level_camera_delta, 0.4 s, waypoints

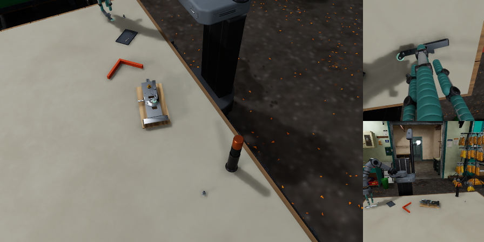R -446 963 1514, 0 100 0, -88 0 47, 38. Base. Camera 1025, -1 81 59, 100 2 0

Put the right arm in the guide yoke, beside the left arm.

R498541497500500500500
